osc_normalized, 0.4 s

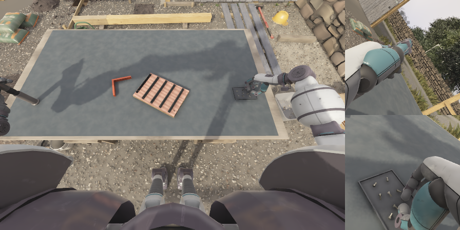R 588 -515 20, -12 12 -98, 81 58 -3, 0, tips 24 44 133, 27 73 136, 9 54 93. L 543 856 175, 87 -49 0, -49 -87 0, 0, tips 83 -118 98, 33 -100 130, 7 -105 138. Base. Head 0 68. Camera 131 0 723, 38 0 -93, 0 -100 0

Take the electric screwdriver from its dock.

[0.000, 0.000, 0.000, 0.000, 0.000, 0.000, 0.99, 0.000, 0.000, 0.000, 0.000, 0.000, 0.000, 0.000, 0.000, 0.000, 0.007, -0.014, 0.002, 0.000, 0.000, 0.000, 1.00, 0.000, 0.000, 0.000, 0.000, 0.043, -0.022, 0.000, 0.051, -0.025, 0.000, 0.000, 0.000, 0.000, 0.000]
